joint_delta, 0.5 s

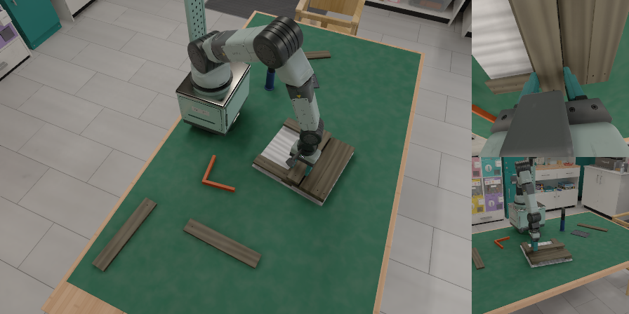R joints 26 50 13 112 -28 21 -71, 424 -152 73, 0 0 -100, 98 -19 0, 51. Camera 463 -848 1108, -23 51 -83, 91 41 0

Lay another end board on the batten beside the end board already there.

R484522489491496485512490
